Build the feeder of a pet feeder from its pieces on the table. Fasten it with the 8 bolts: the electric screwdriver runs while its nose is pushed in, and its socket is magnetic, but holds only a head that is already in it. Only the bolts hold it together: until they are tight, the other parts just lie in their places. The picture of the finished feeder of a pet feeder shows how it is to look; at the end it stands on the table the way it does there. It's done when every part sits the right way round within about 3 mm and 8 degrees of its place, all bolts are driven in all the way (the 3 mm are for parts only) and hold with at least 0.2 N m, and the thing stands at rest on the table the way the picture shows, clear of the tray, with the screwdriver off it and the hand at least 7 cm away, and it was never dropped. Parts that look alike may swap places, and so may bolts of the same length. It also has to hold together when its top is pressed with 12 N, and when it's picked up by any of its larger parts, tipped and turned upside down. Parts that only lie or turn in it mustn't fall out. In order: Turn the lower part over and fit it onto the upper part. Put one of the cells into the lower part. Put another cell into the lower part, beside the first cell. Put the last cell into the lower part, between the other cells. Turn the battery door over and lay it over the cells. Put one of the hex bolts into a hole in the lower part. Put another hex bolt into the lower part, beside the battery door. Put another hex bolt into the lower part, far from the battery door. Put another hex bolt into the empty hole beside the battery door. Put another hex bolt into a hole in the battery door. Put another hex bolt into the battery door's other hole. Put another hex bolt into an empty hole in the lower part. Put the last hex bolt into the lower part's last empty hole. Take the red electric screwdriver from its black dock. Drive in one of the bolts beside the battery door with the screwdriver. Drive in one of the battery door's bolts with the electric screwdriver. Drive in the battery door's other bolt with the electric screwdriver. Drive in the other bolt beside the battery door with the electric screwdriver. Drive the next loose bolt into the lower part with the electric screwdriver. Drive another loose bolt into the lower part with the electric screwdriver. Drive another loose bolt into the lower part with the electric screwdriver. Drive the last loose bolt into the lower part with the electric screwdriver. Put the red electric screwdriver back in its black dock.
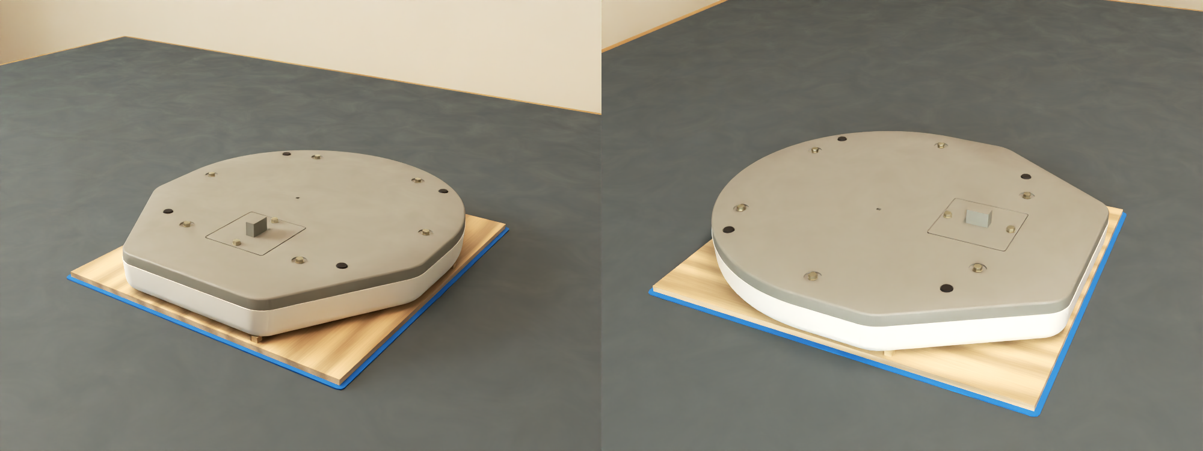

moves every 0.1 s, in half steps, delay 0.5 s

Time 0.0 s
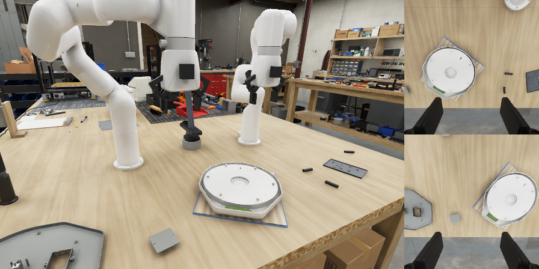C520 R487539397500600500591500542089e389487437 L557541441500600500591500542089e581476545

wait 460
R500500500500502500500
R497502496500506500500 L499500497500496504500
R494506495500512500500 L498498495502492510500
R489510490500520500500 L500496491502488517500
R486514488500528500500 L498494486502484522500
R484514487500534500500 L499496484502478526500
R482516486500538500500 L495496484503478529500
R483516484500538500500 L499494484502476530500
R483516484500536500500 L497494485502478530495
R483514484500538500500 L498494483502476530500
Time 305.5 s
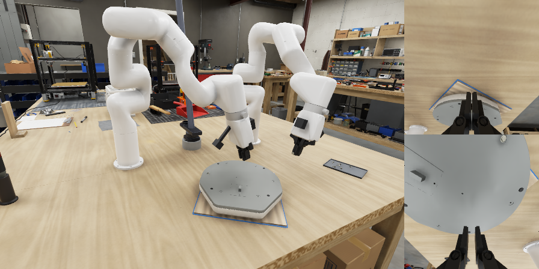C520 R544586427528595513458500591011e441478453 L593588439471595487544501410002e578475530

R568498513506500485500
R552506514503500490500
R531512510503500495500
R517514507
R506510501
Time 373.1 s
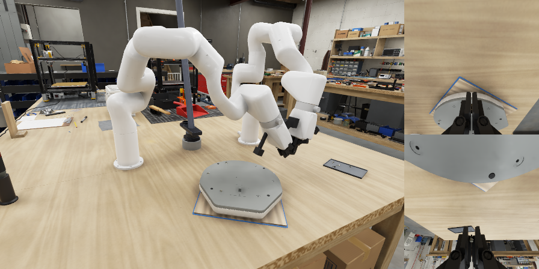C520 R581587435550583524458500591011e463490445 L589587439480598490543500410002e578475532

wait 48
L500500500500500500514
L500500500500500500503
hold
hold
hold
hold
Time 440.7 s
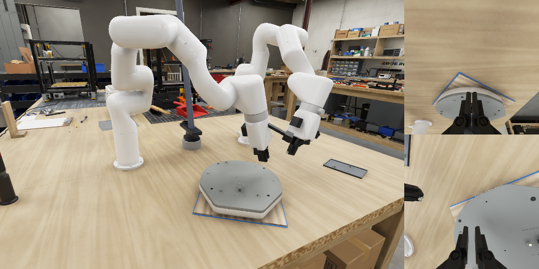C520 R557586421530594515445530422011e450483442 L589588439468593485543500410002e585476534

R514496507515534501500
R511496508515534501500
R511496506516536504500
R512494507514534503500
R515492506515534501500
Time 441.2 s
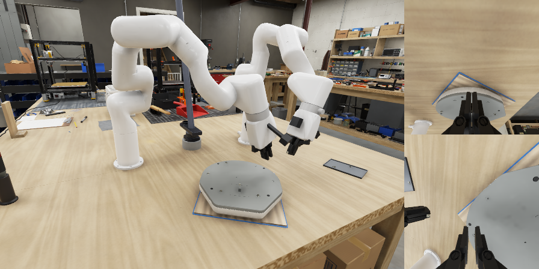C520 R560584423534593517423537449011e450483443 L589588439468593485543500410002e585476534

R511496508517534502500
R511494506517534502500
R510494507516534504500
R511494508516534504500
R513496509517534502500
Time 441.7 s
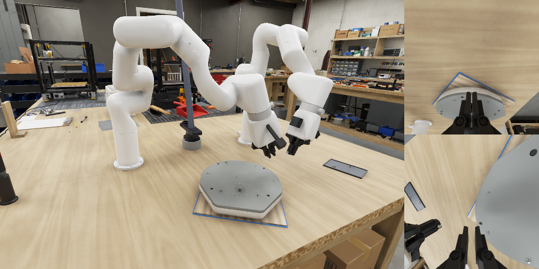C520 R564583425537591518411540481011e452484444 L589588439468593485543500410002e585476534

R511496506519534503500
R511496506519532503500
R513494505517534502500
R512496507517534502500
R511496510519532503500
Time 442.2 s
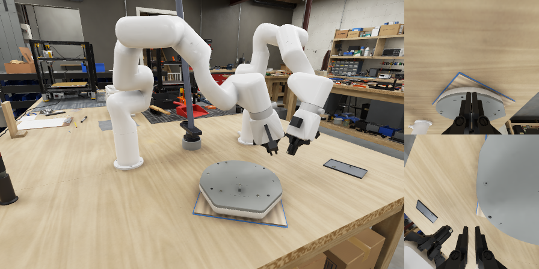C520 R567582427541589520409538516011e453484445 L589588439468593485543500410002e585476534

R510496507520532506500
R511496506520532506500
R512496507520532504500
R511496508519532503500
R512496507519532503500
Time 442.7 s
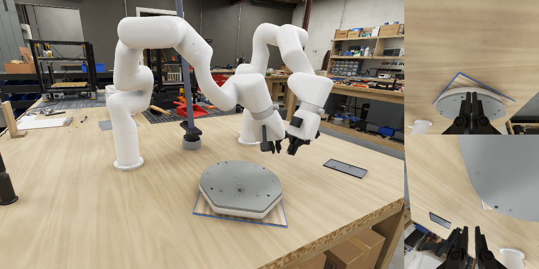C520 R570580429545587521418530549011e454484446 L589588439468593485543500410002e585476534

R512496507519530503500
R515500506518530505500
R516504508516526504500
R515512510512518502500
R514518507508512502500
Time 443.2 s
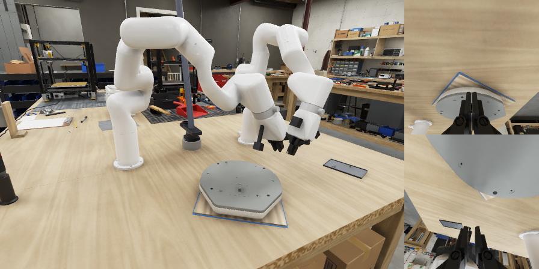C520 R573579430547585523436516575011e455485446 L589588439468593485543500410002e585476534

R513516509
R511512506500502500500
hold
hold
hold
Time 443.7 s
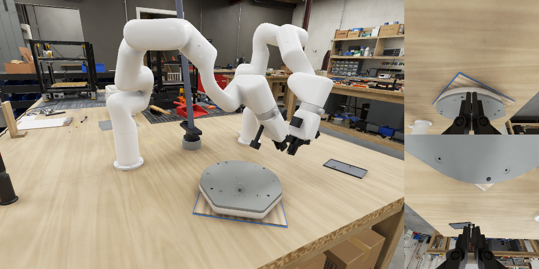C520 R576580432550583524455501589011e457486447 L589588439468593485543500410002e585476534

R500500500
hold
hold
hold
hold
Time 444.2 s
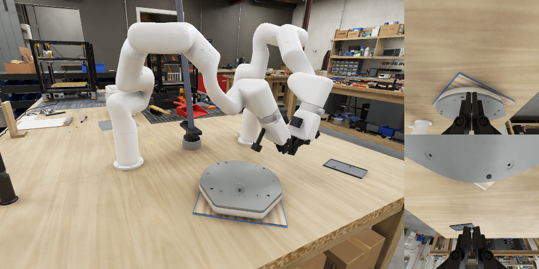C520 R579583434550583524458500591011e460487446 L589588439468593485543500410002e585476534

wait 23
R500502500
R504506502
R505510503
R505510503
R505508503
R507510504
R506512505
R505510503
R504508502
R504506502
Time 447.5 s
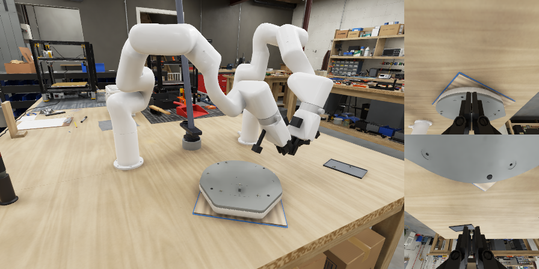C520 R579584434550583524458500591011e461488446 L589588439468593485543500410002e585476534

R504506502
R505506503
R504508502
R504508502
R498500499 L498498499
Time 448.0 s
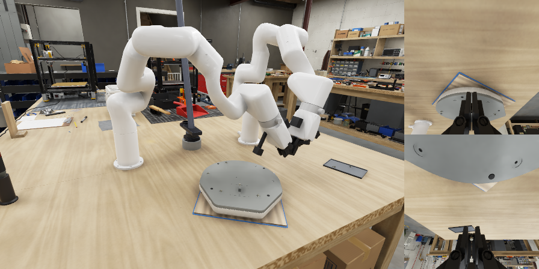C520 R581587435550583524458500591011e463490445 L589588439468593485543500410002e585476534

L498498499
R498498499
hold
hold
hold
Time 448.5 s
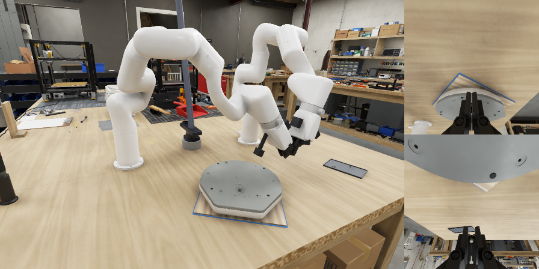C520 R582588435551583524458500591011e464490445 L590588439468594485543500410002e585476534

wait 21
R500500500500500500495
hold
hold
hold
hold
hold
hold
hold
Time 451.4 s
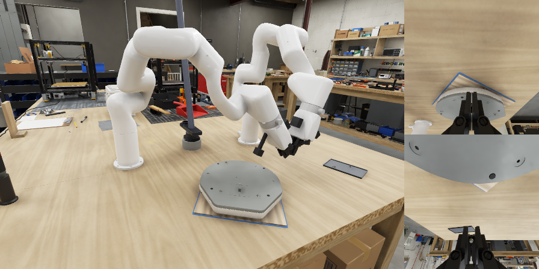C520 R581588435551583524458500591009e463490445 L590588439468593485543500410002e585476534

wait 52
L500500500500500500514
L500500500500500500503
hold
R498498499 L504500502
R494494495 L510500503
R484490487499500502500 L525502509501500498500
R474492477497498505500 L545506513503500495500
R457498462494496511500 L569512518504502493500
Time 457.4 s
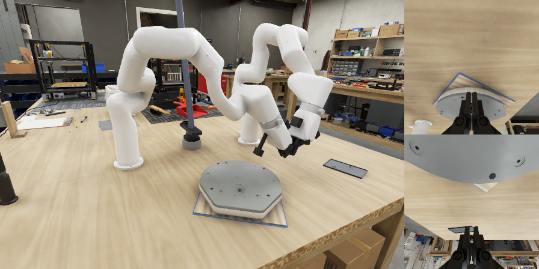C520 R581588435551583523458500591006e463490445 L590588439468593485542500409003e585476534

R439506448491496518500 L585516520503504490500
R427512437489494521500 L594520522504504488500
R425514436488492523500 L593522522505506487509
R420520429487494525500 L594522522505506487500
R420520429487494525500 L599520523505504487500
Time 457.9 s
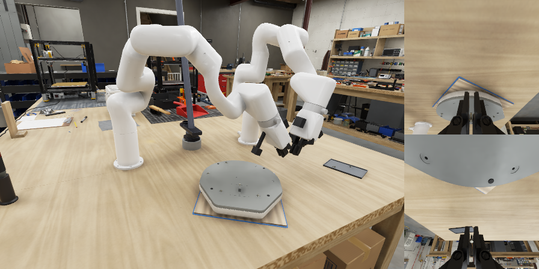C520 R578586433549584523457500590006e461488446 L595589440469594486543500410008e585476534

R421518431488492523500 L599516523505504487500e461520414
R420518433487492525500 L599514523505504487500
R418516428487494525500 L603508523506504485500
R423514432487494525500 L602506524506504485500
R426514434488494523500 L601508523506506485500
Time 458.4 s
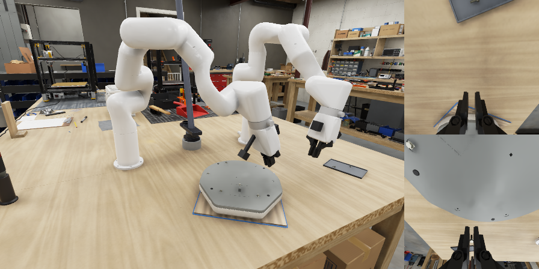C520 R560590417532593516453501588006e456485446 L618594446478597490538499408016e577476521

R439512448490494519500 L598516524505504487500
R458512464493496514500 L586526518504504488500
R475508478495498509500 L571532515503504490500
R489504490 L548528512502502492500
L529516509
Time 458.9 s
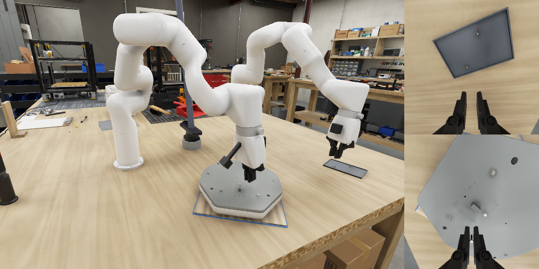C520 R539594399511599506447500585006e453484445 L645597452490599496534499406017e573482502

L512508502
hold
L498500499501502498500
hold
hold
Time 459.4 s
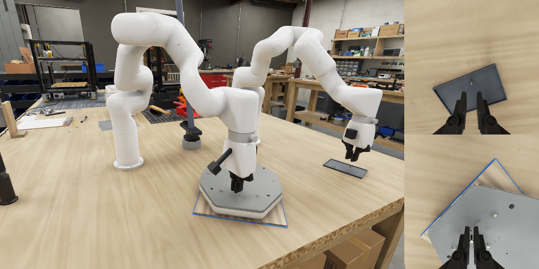C520 R529596390500600501445500583006e453485444 L665603457499600500531500405017e580490490

L500500500
hold
hold
hold
hold
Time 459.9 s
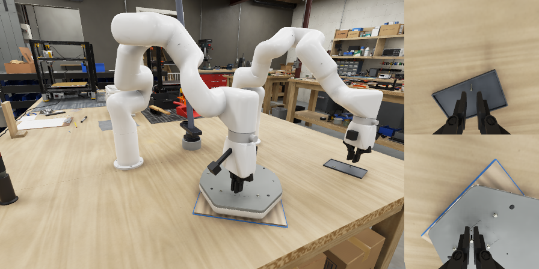C520 R529596389500600501445499583006e453485444 L667604457500600500530500405017e581490489

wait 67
R500502500 L500500500500500500483
R500504500 L502502501
R500508500 L502506501
R499512502 L504510500
R497514501 L507514499
R498512499 L511516501
R501508498498500499500 L511518501
L505518498
R502502501 L503516499
R502500501 L503510499
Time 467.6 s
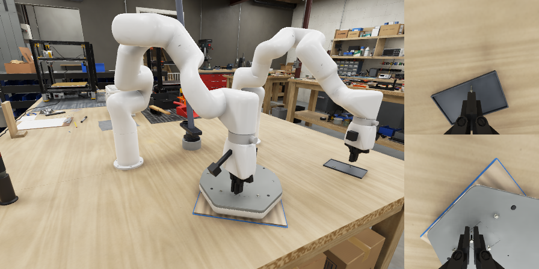C520 R529598389500600501445499583006e454485443 L667605457500600500530500405000e581491488

L502508501
L496506500
R500500500 L492504498
L486502497
R500502500 L481502497e486500497
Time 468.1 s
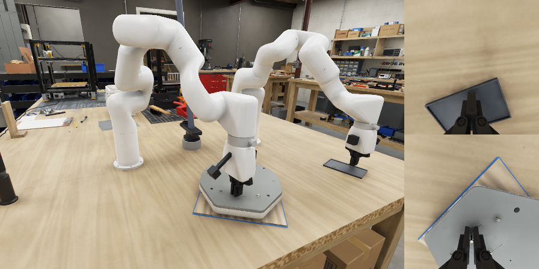C520 R529600389500600500445500583006e455485443 L669609458500600500530500405000e584494485

L480504496
R501500503 L480504494
R501500503 L482504500
L483502498
R500500500 L500500500500500500500
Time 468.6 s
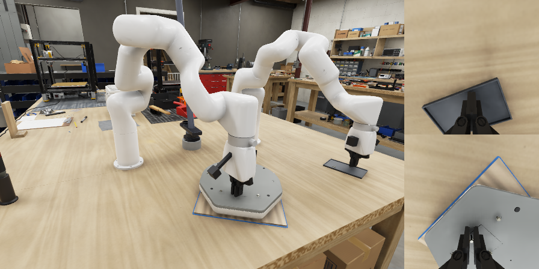C520 R529600390500600500445500583006e455485443 L668610457500600500531500405000e583494485

hold
L508500502
hold
hold
hold
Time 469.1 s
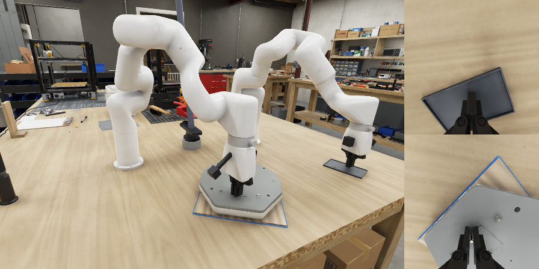C520 R529600390500600500445500583006e455486443 L664610456500600500531500405000e580493486

hold
hold
hold
hold
R502500501502500501500
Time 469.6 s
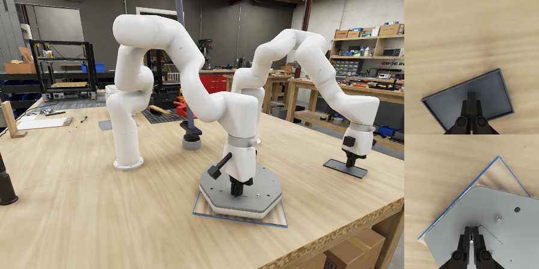C520 R529600390500600500445500583006e455486443 L665610456500600500531500405000e581493485

hold
R500502500
hold
R501502503
hold
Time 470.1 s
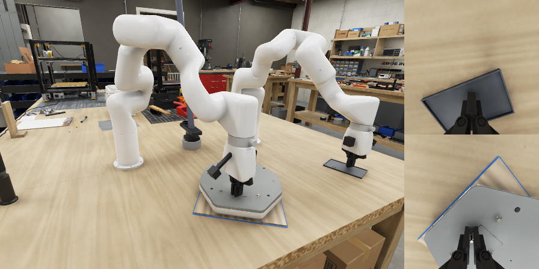C520 R529600390500600500445500583006e455486443 L665610456500600500531500405000e581493485

hold
hold
R502502501
hold
R500502500
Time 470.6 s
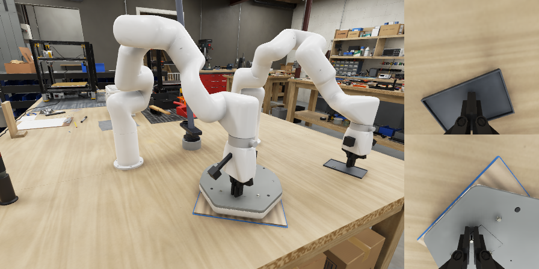C520 R529600389500600501445499583006e455486443 L665610456500600500531500405000e581493485

hold
hold
hold
hold
hold
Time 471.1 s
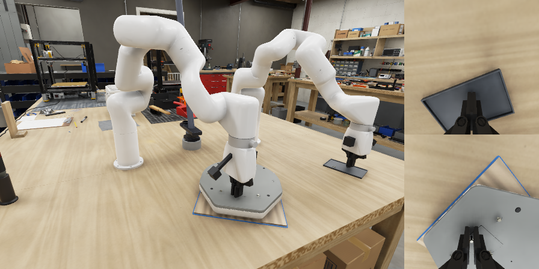C520 R529600389500600500445499583006e455486443 L665610456500600500531500405000e581493485

hold
hold
hold
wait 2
R501502498
R501506498
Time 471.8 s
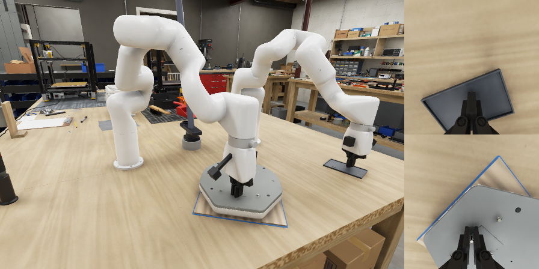C520 R529600389500600501445499583006e455486443 L665610456500600500531500405000e581493485

hold
R500504500
R500504500500500500505
hold
hold
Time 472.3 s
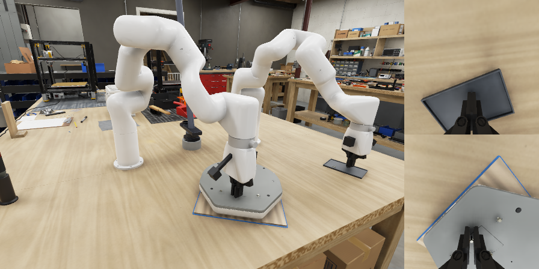C520 R529601389500600501445499583006e455486442 L665610456500600500531500405000e581493485

R500502500
R500500500
R500496500
R502488501
R508474506499500497500
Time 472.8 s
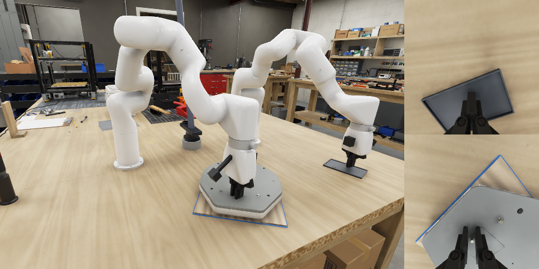C520 R529601389500600501444499583011e456486442 L665610456500600500531500405000e581493485

R518464516503502495500
R534462534506504489500
R550466547508504484500
R566468559511504479500
R571472562514506478500
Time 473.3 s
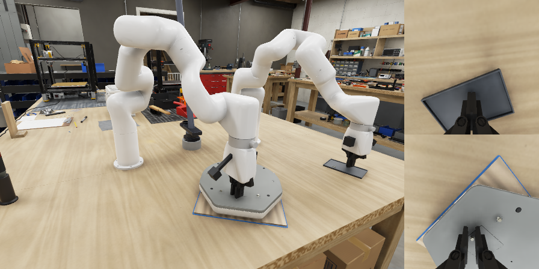C520 R529600390500600501445499583011e455486442 L665610456500600500531500405000e581493485

R575472564515508476500
R574472566513508475500
R572472569513506475500
R571474571513506475500
R572474569513506475500
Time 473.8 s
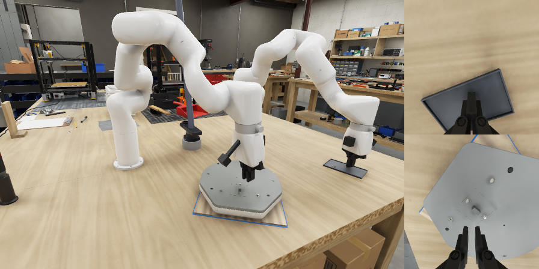C520 R541591401513599507448501585011e453484445 L665610456500600500531500405000e581493485

R571472567513506475500
R568474560512506477500
R560478554510506481500
R541488538507504486500
R527490521505502491500
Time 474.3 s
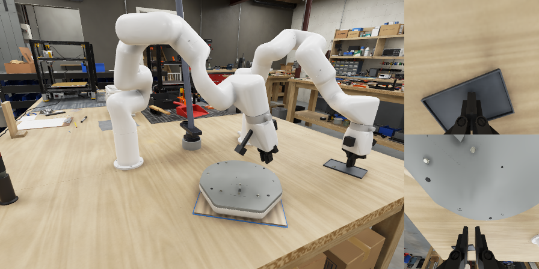C520 R560584418534592517453501588011e453483447 L665610456500600500531500405000e581493485

R511498508502502496500
hold
hold
hold
hold
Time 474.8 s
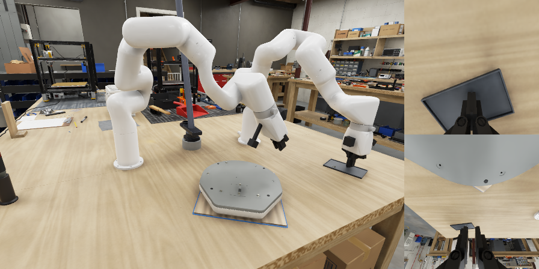C520 R575578432550584524457500590011e456485448 L665610456500600500531500405000e581493485

hold
hold
L500500500500500500517
hold
hold
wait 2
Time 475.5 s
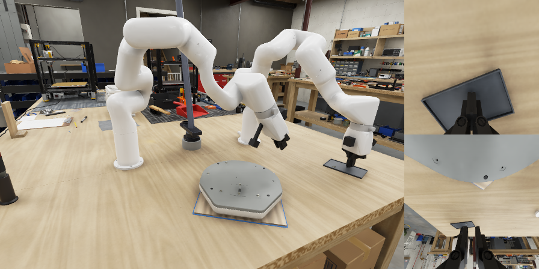C520 R576578432551583524458500591011e456485448 L665610456500600500531500405000e581493485

hold
L500500500
hold
L499498502
L499492502
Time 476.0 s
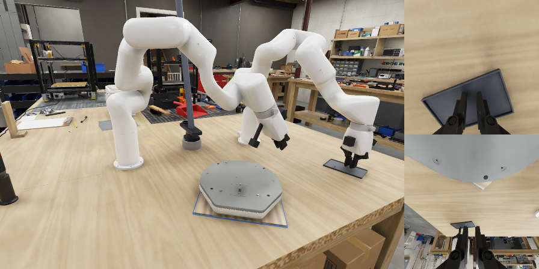C520 R576578432551583524458500591011e456485448 L665610456500600500531500405017e581493486

L500486500500500500517
L501480498
L503478499
L504478500
L500482500
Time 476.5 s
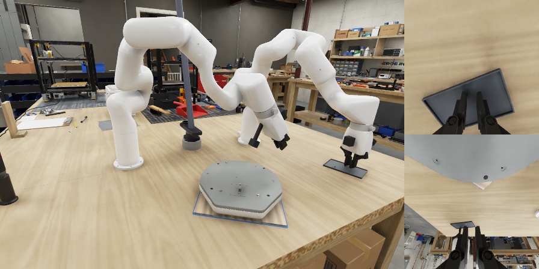C520 R576578432551583524458500591011e456485448 L665610457500600500531500405017e581493486

L498486499
L500488500
L502490501
L499492497
hold
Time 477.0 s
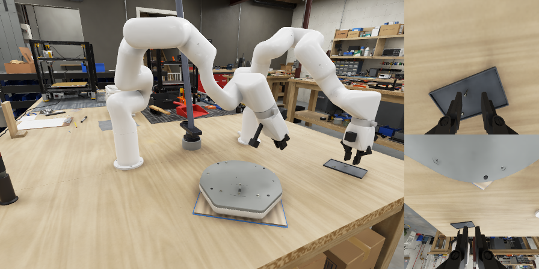C520 R576578432551583524458500591011e456485448 L665605457500600500531500405035e580491488

hold
hold
hold
hold
hold
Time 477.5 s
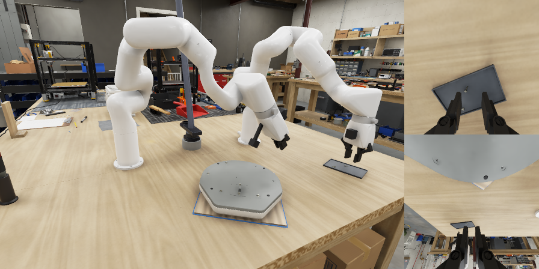C520 R576578432551583524458500591011e456485448 L665602456500600500531500405034e579489489

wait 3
L500500500501500498500
L501500503501500494500
L501502503505500487500
L501502503507500479500
L500502500510500472500
L500502504510498467500
L499502502510500467500
L501502503511500470500
L501502503509500475500
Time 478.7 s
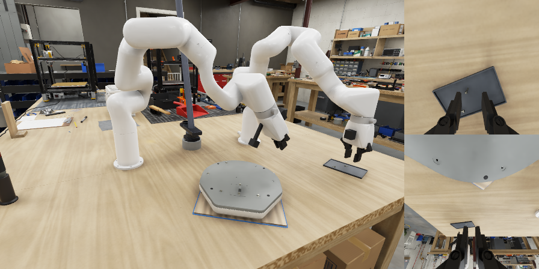C520 R576578432551583524458500591011e456485448 L665602457507600502531500405034e577489489

L501500503507500483500
L503500504503500490500
hold
L499502502
hold
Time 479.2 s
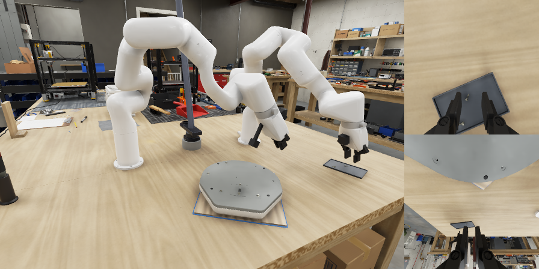C520 R576578432550583524458500591011e456485448 L665602457533594511531500405034e565492486

hold
hold
hold
hold
hold
hold
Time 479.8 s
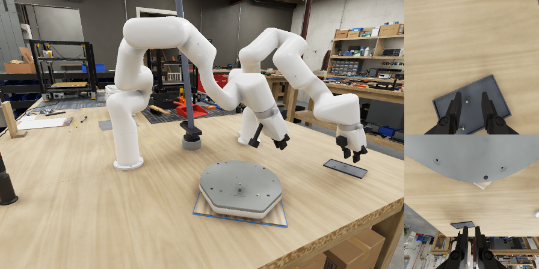C520 R576578432551583524458500591011e456485448 L665602457539591512531500405034e560495484

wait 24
L500500500500500500475
L500502500500504500500
L502506501500510500500
L501510503500520500500
L501512503500528500500
L501516503500534500500
L503518504500534500500
L500518504500532500500
L499514502500528500500
L499514502500520500500
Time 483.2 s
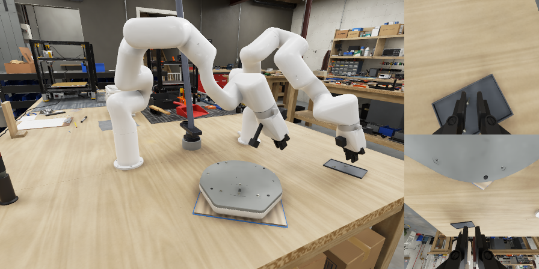C520 R576578432551583524458500591011e456485448 L666604458539591510524500403013e562494485

L501512498498512499500
L500512500
L501508503
L498506499
hold
